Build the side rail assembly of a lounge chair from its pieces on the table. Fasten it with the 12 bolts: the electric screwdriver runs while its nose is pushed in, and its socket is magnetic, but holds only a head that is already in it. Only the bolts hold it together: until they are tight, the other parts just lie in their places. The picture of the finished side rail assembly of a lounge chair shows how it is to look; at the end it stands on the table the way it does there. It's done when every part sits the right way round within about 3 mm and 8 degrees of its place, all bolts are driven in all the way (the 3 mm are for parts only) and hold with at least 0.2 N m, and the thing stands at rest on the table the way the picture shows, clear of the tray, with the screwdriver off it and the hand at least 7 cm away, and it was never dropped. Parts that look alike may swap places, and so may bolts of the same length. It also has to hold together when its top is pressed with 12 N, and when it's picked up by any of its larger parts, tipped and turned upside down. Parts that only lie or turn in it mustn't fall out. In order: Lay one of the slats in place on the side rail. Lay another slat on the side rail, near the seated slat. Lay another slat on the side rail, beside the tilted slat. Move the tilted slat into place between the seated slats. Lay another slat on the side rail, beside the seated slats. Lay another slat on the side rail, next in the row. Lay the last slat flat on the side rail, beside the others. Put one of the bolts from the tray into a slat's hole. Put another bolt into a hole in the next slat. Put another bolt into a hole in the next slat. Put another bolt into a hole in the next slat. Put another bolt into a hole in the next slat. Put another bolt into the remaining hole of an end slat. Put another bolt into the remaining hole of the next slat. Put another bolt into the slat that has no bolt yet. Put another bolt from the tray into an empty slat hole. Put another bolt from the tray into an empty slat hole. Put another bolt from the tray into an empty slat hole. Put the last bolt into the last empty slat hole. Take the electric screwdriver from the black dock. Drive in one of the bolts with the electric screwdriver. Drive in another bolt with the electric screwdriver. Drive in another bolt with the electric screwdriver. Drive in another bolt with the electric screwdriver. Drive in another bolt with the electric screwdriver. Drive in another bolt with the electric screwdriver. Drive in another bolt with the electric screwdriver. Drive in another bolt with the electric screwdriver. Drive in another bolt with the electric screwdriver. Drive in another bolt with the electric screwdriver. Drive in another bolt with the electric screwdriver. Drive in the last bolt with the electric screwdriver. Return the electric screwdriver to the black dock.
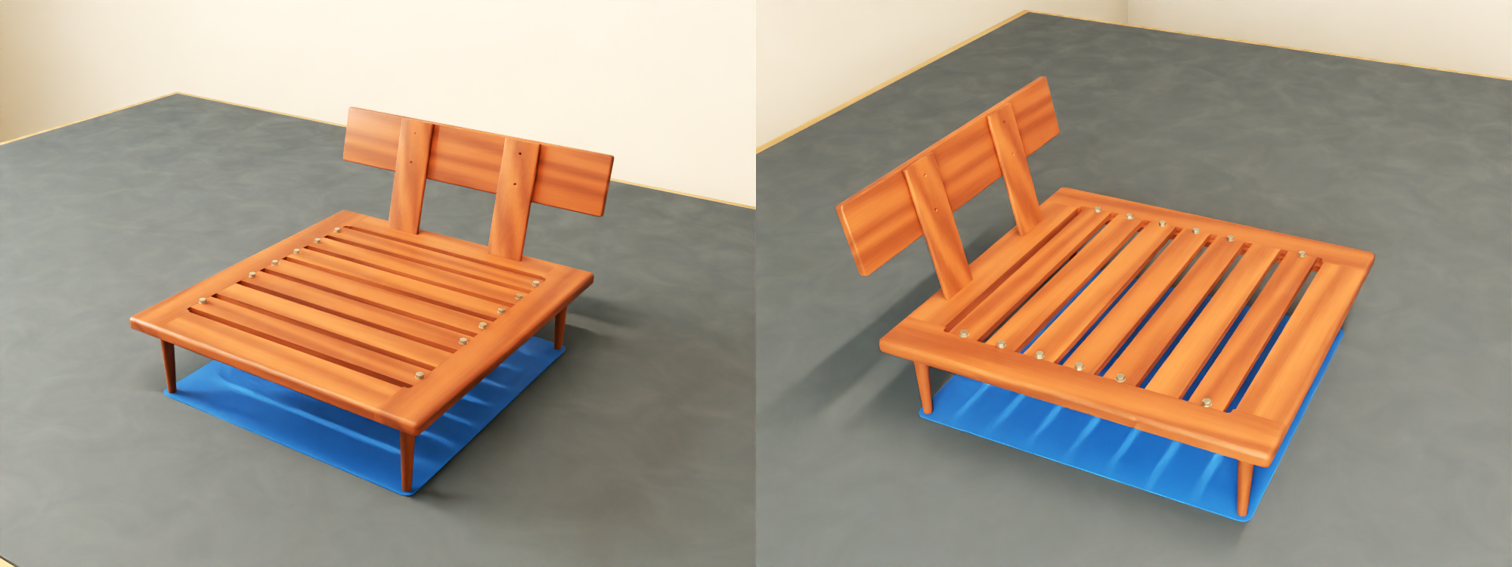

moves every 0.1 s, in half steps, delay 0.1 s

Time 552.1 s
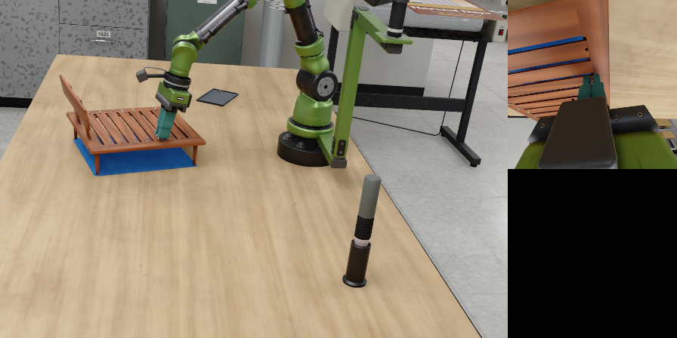C523 R461662670480598491545500410006e530559697

R502504499
hold
R500502500
hold
hold
hold
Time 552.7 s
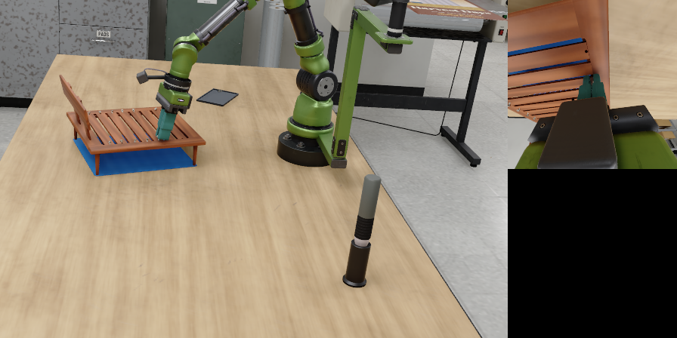C523 R462663670480598491545500410006e530559697

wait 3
R500502500
R500502500500498500515
R500502500500498500505
R500502500500500500500
hold
hold
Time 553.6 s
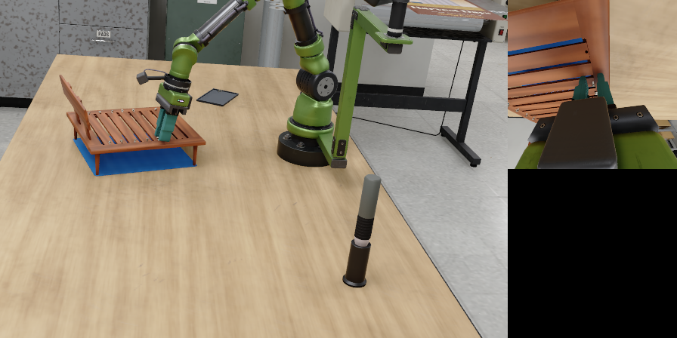C523 R462663670480598491545500411021e530559697

hold
hold
hold
hold
hold
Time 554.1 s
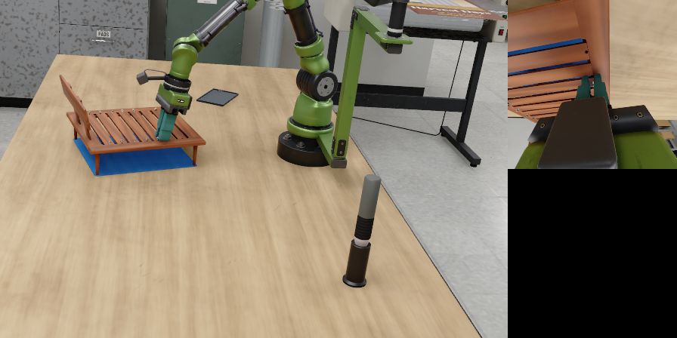C523 R462663670480598491545500411011e530559697

hold
hold
hold
hold
hold
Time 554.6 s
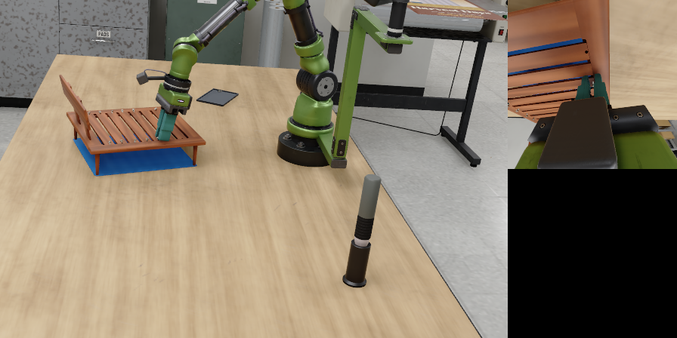C523 R462663670480598491545500411011e530559697

hold
hold
hold
hold
hold
hold
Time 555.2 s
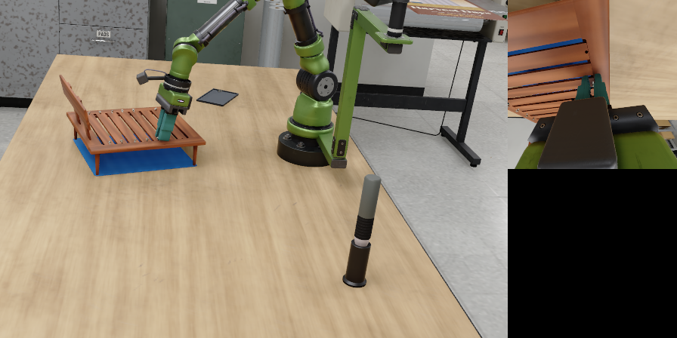C523 R462663670480598491545500411011e530559697

hold
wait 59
R500498500
R500486500
R500472504502500499500
R505464527504500494500
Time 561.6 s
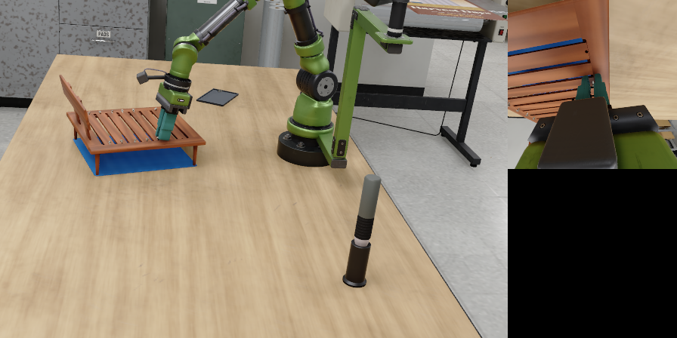C523 R462661670480598491545501411011e531558697

R512460554504500491504
R517468581507498487500
R519482598507496483500
R521490606509498482497
R521492608509498482500
